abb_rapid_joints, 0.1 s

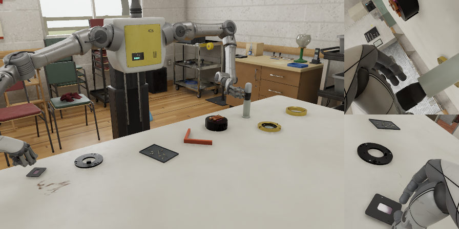R joints 10 78 -22 56 130 -80 -83, 403 -679 50, -14 21 -97, 64 76 7, 5, tips 17 36 123, 19 66 124, 7 47 80, -11 44 71. L joints 10 94 -75 111 -95 -57 79, 445 455 138, 93 34 -12, -34 94 4, 57, tips 13 -14 134, 25 -87 136, 7 -87 135, -11 -88 132. Torso joints 737. Base. Camera 1480 -739 583, -78 52 -35, 56 83 -2
T_ROB_R: MoveAbsJ [10.0,77.5,-22.2,56.5,130.3,-79.8,-83.2], vmax, fine, tool0;
T_ROB_R: g_MoveTo 4.7;
T_ROB_R: Set_thumb [17.2,35.8,122.5];
T_ROB_R: Set_index [18.5,66.2,123.7];
T_ROB_R: Set_middle [6.6,47.1,80.3];
T_ROB_R: Set_ring [-10.7,43.7,70.9];
T_ROB_L: MoveAbsJ [10.4,93.7,-75.0,110.7,-94.6,-56.5,79.4], vmax, fine, tool0;
T_ROB_L: g_MoveTo 56.8;
T_ROB_L: Set_thumb [12.6,-14.4,133.9];
T_ROB_L: Set_index [24.9,-87.4,135.6];
T_ROB_L: Set_middle [7.0,-87.4,135.2];
T_ROB_L: Set_ring [-11.5,-87.9,131.6];
Set_torso [736.5];
Set_base [0.0,0.0,0.0];

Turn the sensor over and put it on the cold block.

T_ROB_R: g_MoveTo 4.5;
T_ROB_R: Set_thumb [17.3,35.6,122.5];
T_ROB_R: Set_index [18.1,65.6,123.7];
T_ROB_R: Set_middle [6.6,47.0,80.3];
T_ROB_R: Set_ring [-10.7,43.8,70.7];
T_ROB_L: MoveAbsJ [8.5,93.9,-75.6,112.7,-94.7,-58.6,77.2], vmax, fine, tool0;
T_ROB_L: g_MoveTo 59.7;
T_ROB_L: Set_thumb [12.6,-12.4,133.9];
T_ROB_L: Set_index [24.9,-89.4,135.6];
T_ROB_L: Set_middle [7.0,-89.4,135.2];
T_ROB_L: Set_ring [-11.5,-89.9,131.6];
Set_base [0.0,0.2,0.0];
